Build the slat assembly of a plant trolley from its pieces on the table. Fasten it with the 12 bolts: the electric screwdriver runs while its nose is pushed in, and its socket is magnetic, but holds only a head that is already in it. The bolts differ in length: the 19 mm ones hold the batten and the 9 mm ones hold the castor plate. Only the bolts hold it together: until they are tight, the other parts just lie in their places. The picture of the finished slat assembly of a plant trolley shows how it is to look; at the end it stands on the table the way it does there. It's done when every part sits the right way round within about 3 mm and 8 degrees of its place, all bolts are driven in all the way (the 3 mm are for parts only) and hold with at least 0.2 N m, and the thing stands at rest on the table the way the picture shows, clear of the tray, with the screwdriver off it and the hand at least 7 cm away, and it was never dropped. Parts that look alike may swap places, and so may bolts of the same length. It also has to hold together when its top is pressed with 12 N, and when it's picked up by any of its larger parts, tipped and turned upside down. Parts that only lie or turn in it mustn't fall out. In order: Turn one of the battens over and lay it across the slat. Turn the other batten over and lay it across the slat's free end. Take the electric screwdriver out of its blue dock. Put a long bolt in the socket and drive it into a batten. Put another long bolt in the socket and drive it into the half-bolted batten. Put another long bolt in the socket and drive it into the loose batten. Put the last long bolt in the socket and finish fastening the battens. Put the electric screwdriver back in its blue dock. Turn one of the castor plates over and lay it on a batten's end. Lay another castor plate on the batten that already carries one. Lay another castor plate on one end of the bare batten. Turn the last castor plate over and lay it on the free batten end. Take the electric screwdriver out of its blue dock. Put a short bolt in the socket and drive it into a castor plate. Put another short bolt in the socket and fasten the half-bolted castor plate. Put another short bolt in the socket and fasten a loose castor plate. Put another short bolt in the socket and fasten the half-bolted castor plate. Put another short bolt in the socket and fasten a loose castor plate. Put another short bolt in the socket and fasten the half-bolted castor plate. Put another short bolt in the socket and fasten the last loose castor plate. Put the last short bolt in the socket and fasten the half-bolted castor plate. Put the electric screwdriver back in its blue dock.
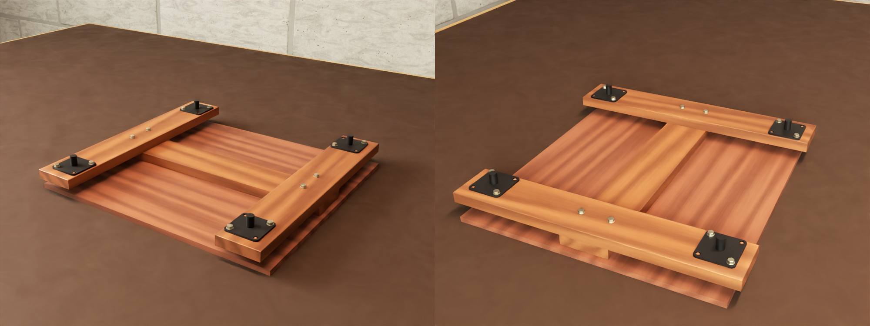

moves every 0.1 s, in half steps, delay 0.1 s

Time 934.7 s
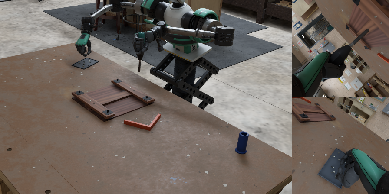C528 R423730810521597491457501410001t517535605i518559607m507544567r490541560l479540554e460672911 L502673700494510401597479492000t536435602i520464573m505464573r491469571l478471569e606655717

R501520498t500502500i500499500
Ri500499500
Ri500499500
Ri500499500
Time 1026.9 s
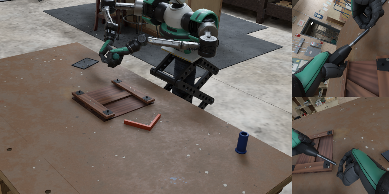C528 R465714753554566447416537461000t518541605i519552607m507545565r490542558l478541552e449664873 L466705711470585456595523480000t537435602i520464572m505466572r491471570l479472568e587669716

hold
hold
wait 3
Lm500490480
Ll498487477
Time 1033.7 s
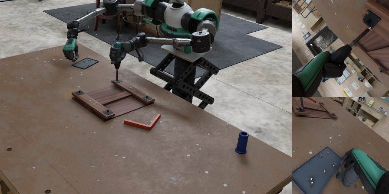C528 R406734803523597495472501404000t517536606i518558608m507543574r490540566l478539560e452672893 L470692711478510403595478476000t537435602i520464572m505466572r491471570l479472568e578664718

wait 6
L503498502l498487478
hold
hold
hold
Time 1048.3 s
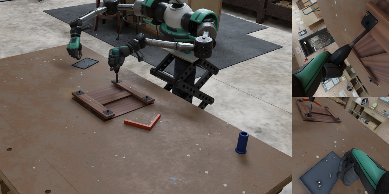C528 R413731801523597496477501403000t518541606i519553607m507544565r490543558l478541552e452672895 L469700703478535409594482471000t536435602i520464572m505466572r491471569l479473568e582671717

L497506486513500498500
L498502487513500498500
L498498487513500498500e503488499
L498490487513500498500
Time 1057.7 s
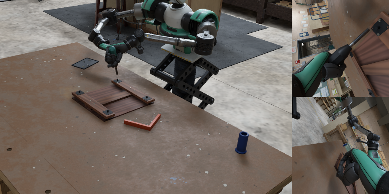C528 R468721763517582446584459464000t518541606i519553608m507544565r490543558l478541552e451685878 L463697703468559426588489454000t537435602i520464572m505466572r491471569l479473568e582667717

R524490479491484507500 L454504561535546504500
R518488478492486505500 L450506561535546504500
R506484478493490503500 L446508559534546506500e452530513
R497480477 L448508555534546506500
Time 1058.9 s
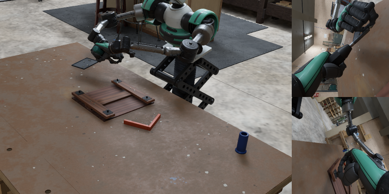C528 R471716756521579443589460477000t518541606i519553608m507544565r490543558l478541552e451687867 L442701727435575488545525414000t537435602i520464572m505466572r491471569l479473568e564679723

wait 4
Rt500502499
hold
L502496501499502497500
hold
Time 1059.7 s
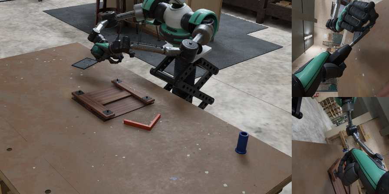C528 R471716756521579443589460477000t518540606i519553608m507544565r490543558l478541552e452687867 L442701727435575487545525414000t537435602i520464572m505466572r491471569l479473568e564679723

hold
R500500500
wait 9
Ll499487478
hold
hold
R503500499496494495500
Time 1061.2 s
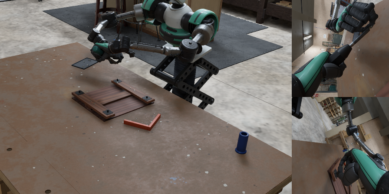C528 R471716755521579443589460477000t518540606i519553608m507544565r490543558l478541552e452687867 L442701727435575488545524414000t537435602i520464572m505466572r491471569l479472568e563679724

R503500499493490489500e504510486
R500498500490486485500
R500498500489486484500 Lr499489478
R500500500489486484500
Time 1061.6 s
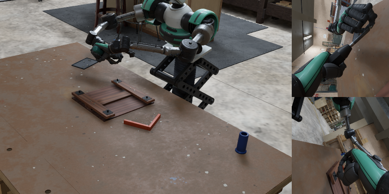C528 R471716755530575441587454485000t518540606i519553608m507544565r490543558l478541552e452688865 L442701727435575488545524414000t537435602i520464572m505466572r491471569l479472568e563679724

R501500498490486485500e517532471
R500500500490484485500 Ll498487479
R500502500490484485500e522534464 Lt498491495
R500502500490486485500
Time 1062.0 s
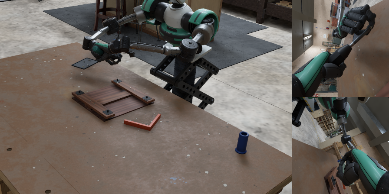C528 R471716755546565439581442500000t518540606i519553608m507544565r490543558l478541552e455694859 L442701727435575488545524414000t537435602i520464572m505466572r491471569l479472568e563678724

R500502500489488487500e523530465
R500498500493492491500
R502500501498496496500 Lt497491494
hold
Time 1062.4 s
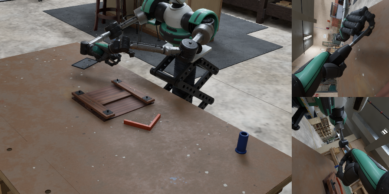C528 R472716755556557440576435509000t518540606i519553608m507544565r490543558l478541552e460700853 L442701727435575488545524414000t537435603i520464572m505466572r491471569l479472568e563678724

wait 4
Lm500490480
hold
Rt499503498
hold
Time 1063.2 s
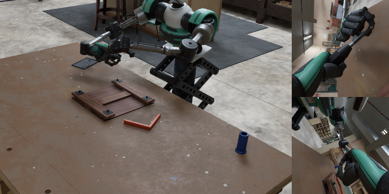C528 R472716755556557440576435509000t518540606i519553608m507544565r490543558l478541552e460700853 L442701727435575488545524414000t537435602i520464572m506466572r491471569l479472568e563678724

hold
hold
hold
hold
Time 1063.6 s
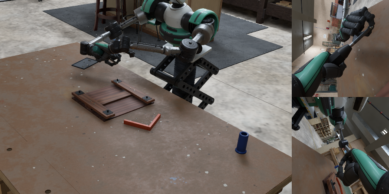C528 R472716755556557440576435509000t517540606i519553608m507544565r490543558l478541552e460700853 L442701727435575488545524414000t537435602i520464572m506466572r491471569l479472568e563678724

Lt497491494r498489478
hold
hold
hold
Rt500502499
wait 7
R500496500 Lt497492495r499489478
R500494500
R498492499
R499494497502500501500
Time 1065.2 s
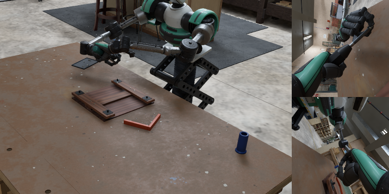C528 R471716755556557440576435509000t517540606i519553608m507544565r490543558l478541552e460700852 L442701727435575488545524414000t537435602i520464572m506466572r491471569l479472568e563678724

R499496497
hold
hold
hold
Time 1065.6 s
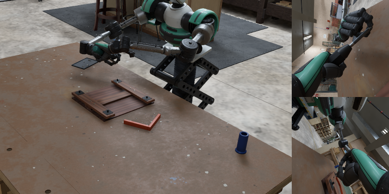C528 R471715754556558440576436509000t517540606i519553608m507544565r490543558l478541552e460699852 L442701727435575488545524414000t537435602i520464572m506466572r491471569l479472568e563678724

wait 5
Rt501502499
R501494498
R499492497
R499492497497498498500
R500496500496496495500
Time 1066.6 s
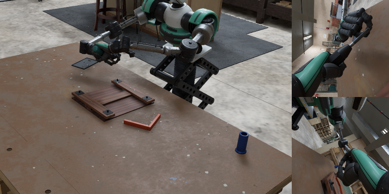C528 R471714754556558440576436509000t518540606i519553608m507544565r490543558l478541552e460699851 L442701727435575488545524414000t537435602i520464572m506466572r491471569l479473568e563678724

R500498500500500500500
R500498500507508509500t500503499
R502496501 L503496502500500500500
R501496503498500499500
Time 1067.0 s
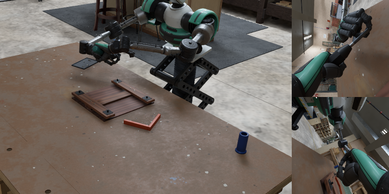C528 R471714753555559440577436508000t518540606i519553608m507544565r490543558l478541552e460699851 L442701727435575488545524414000t537435602i520464572m506466572r491471569l479473568e563678724

hold
R502500501 Lr499489479
R501500503
R501502505i501496497 Ll498487478
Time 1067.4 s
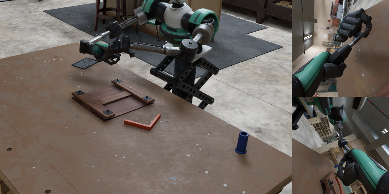C528 R471714754555558440576436508000t518540606i519553608m507544565r490543558l478541552e460699852 L442701727435575488545525414000t537435602i520464572m506466572r491471569l479473568e564679724

R503502507500498500500 Ll499487478
R505504508 Ll498487478
hold
R501502505t500503499
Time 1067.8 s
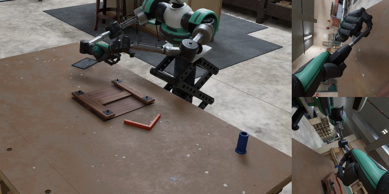C528 R471715754555558440576436509000t518540606i519553608m507544565r490543558l478541552e460699852 L442701728435575487545525414000t537435602i520464572m506466572r491471569l479473568e564679724

R502502504t500503498i500498499
hold
R500496500 L502496501
hold
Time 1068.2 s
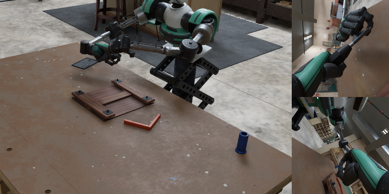C528 R471716755556558440576436509000t518541606i519552607m507544565r490543558l478541552e460700853 L442701727435575488545525414000t537435602i520464572m506466572r491471569l479473568e564679724

hold
hold
hold
hold
Lr498489479
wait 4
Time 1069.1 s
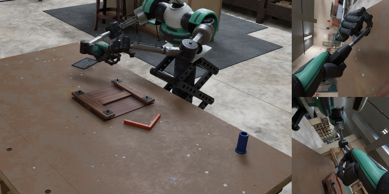C528 R471715755556558440576436509000t518541606i519552607m507544565r490543558l478541552e460700853 L442701727435575488545525414000t537435602i520464572m506466572r491471569l479473568e564679724

Lm499490480
Ll499487478
hold
Lt496491495
hold
Lm500490480
hold
Lr499489479
hold
Ll498487479
Lt497491494
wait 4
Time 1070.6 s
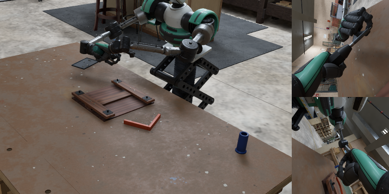C528 R471715755556558440576436509000t518541606i519552607m507544565r490543558l478541552e460700853 L442701727435575488545525414000t536435602i520464572m505466572r491471569l479472568e564679724

hold
Lt498492495
hold
hold
hold
hold
Li502492479
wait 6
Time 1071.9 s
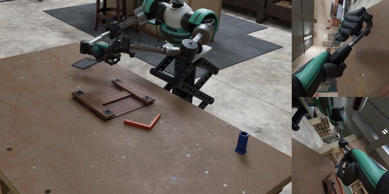C528 R471715755556558440576436509000t518541606i519552607m507544565r490543558l478541552e460700853 L442701727435575488545525414000t537435602i520464572m505466572r491471569l479473568e564679724

hold
hold
hold
hold
hold
hold
Ll499487478
Lm500490480
hold
hold
Ll498487479
hold
Li501492479
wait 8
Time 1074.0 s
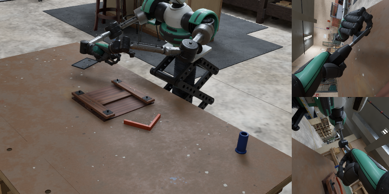C528 R471715755556558440576436509000t518541606i519552607m507544565r490543558l478541552e460700853 L442701727435575488545525414000t537435602i520464572m506466572r491471569l479472568e564679724

hold
hold
hold
hold
hold
hold
Lm500490481
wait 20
R502500501 L503496499
R505508510t500501499i500499500m500500501r500499501l500500501 L500488488498498499500
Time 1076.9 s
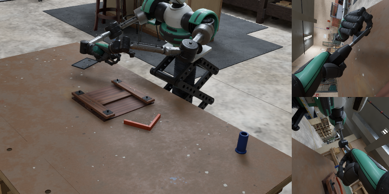C528 R471715755556558440576436509000t518541606i519552607m507544565r490543558l478541552e460700853 L442701727435575488545525414000t537435602i520464572m506466572r491471569l479472568e564679724

R508516521500502500500t500498500i500503501m500498504r500500503l500500503 L499478474498496499500
R496516526505514499500t500495501i499505501m499499507r500499504l501497505 L520472463488488500500
R478510524514526497500i499505501m499500505l501498506 L549474457479478499500
R462504524521538496500m500500503r500500502 L573478455474472501500
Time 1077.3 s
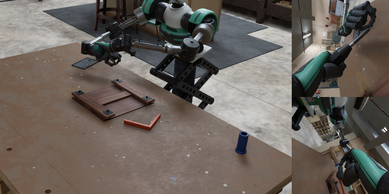C528 R470718759552559438576435502000t518538606i519556608m506543570r490542561l479539556e459702858 L445698721436574479550519416000t537435602i520464572m506466572r491471569l479472568e565677723

R452502525524546496500m500500502r500500502l500500502 L583478454473472502500e600464469
R445502525524550496500m500500502l500500501 L584484453471472501500
R443506524524550496500m500500502r500500502e491478576 L581484451471470501500
R444506523524548496500m500501502r500500502 L581486451471470501500
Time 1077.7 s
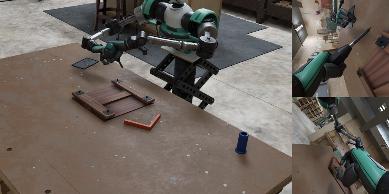C528 R459720763533569435569436466000t518536607i518558608m506543573r490541563l479539559e458701874 L462694710441565451566504425000t537435602i520464572m506466572r491471569l479472568e585670716

R444502523522548495500 L584486450471468501500
R445504525524550496500r500499501 L582486449471468499500
R446506528523550497500 L579488450471468499500
R449506527523550497500r500499501 L578486449471468501500
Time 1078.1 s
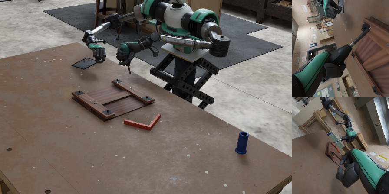C528 R447721768513579441548443434000t518536607i518558608m506544574r490541565l479539559e456695887 L479691698454550427581491442000t537435602i520464572m506466572r491471569l479472568e602668716

R453506528525548497500e493444543 L577484446471468501500
R455502532525548494500 L574482447471468501500
R458502535523550493500 L571482447471468501500m499490480
R463504538517550487500 L571484447471468501500
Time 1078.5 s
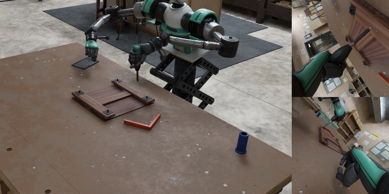C528 R436723775497589454519455413000t518536607i518558608m506544574r490540566l479539559e455685896 L496688687471532410592482465000t537435602i520464572m506466572r491471569l479472568e614669718

R465502542511550481500 L570486449472468500500
R469504544509550477500 L561496457475472499500t497491495
R470504545510550476500 L547506468481478500500
R471504548510550476500 L530520481488488500500m500490481
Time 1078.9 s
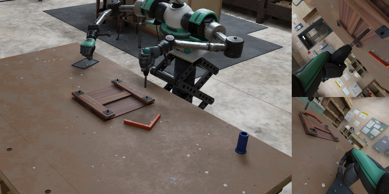C528 R429724784495593464481463409000t518536607i518558608m506544574r490540566l479539559e457677903 L510686677490513401597479488000t537435602i520464572m505466572r491471569l479472568e621670720

R473504549509550477500 L514526492
R477504554509550477500 L505520499501498498500
R480506556509550477500
R480508556512550477500
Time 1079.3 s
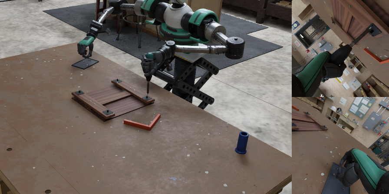C528 R423726795499596471444476421000t518536607i518558608m506544574r490540566l479539559e459675909 L513690675494509401597478492000t537435603i520464572m505466572r491471569l479472568e623671721

R479512555512548477500
R477510554509548477500 L500498500502500501500
R478508552509548477500
R483512544509540482500
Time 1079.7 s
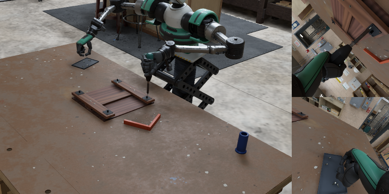C528 R419728807506597477417492444000t518536607i518558608m506544574r490540566l479539559e461674913 L513690675494509401597478492000t537435603i520464572m505466572r491471569l479472568e623671721

R486518531507528488500
R492526516504514493500
R497532505
R500524500 Lt497491494
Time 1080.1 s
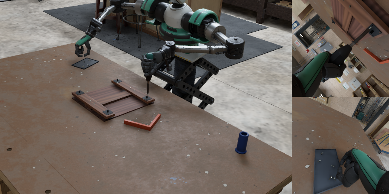C528 R416732812510597480409501460000t518536607i518558608m506544574r490540566l479539559e461674913 L513690675494509401597478492000t537435603i520464572m505466572r491471569l479472568e623671721

hold
R502498501
hold
hold
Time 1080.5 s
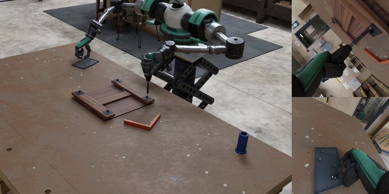C528 R416735812510597480409501459000t518536607i518558608m506544574r490540566l479539559e461675913 L513690675494509401597478492000t537435602i520464572m505466572r491471569l479472568e623671721

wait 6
Lm500490481
Li502492479
hold
hold
hold
hold
Lt497491494
hold
hold
hold
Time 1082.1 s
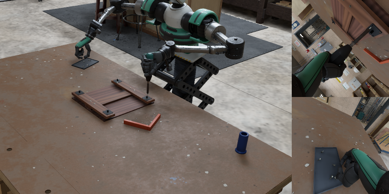C528 R416734812510597480409501459000t518536607i518558608m506544574r490540566l479539559e461674913 L513690675494509401597478492000t537435602i520464572m505466572r491471569l479472568e623671721

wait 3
Ll498487479
hold
L499500502
L499502502e497494498
Re498494499 L499506502t497492495
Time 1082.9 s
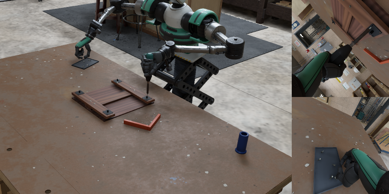C528 R417734812510597480409501459000t518536607i518558608m506544574r490540566l479539559e461674913 L513690675494509401597478492000t537435602i520464572m505466572r491471569l479472568e622671721

L499504502
hold
L502500501
hold
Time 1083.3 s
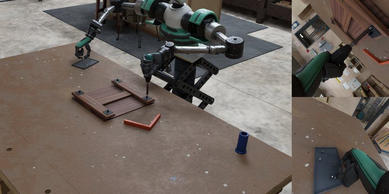C528 R417735812510597480409501459000t518536607i518558608m506544574r490540566l479539559e461674913 L512692675494509401597478492000t537435602i520464572m505466572r491471569l479472568e622671721

hold
Li501491479
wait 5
L502498501
L502502501
hold
L499502502
hold
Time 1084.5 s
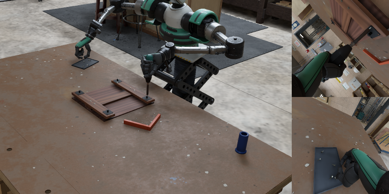C528 R417734812510597480409501459000t518536607i518558608m506544574r490540566l479539559e461674913 L513692675494509401597479492000t537435602i520464572m505466572r491471569l479472568e622671721

hold
L500498500502500501500
hold
hold
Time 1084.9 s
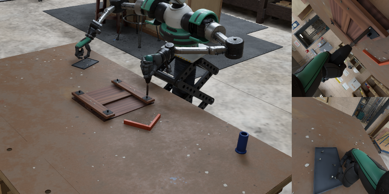C528 R416735812510597480409501459000t518536607i518558608m506544574r490540566l479539559e461674913 L512693675494510401597478492000t537435602i519464572m505466572r491471569l479472568e622671721

Lt497492496
hold
hold
Lt497492495
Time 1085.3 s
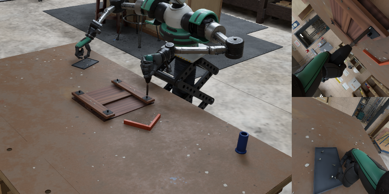C528 R417734812510597480409501459000t518536607i518558608m506544574r490540566l479539559e461674913 L512693675494510401597479492000t537435602i519464572m505466572r491471569l479472568e622671721

hold
hold
hold
Li502492479
Lm500490482
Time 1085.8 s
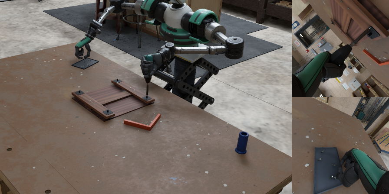C528 R416735812510597480409501459000t518536607i518558608m506544574r490540566l479539559e461674913 L512692675494510401597479492000t537435602i520464572m505466572r491471569l479472568e622671721

hold
Lt497492494
Ll499487478
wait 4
Lt497493496
L502498501
L502502501l498487479
L502508501
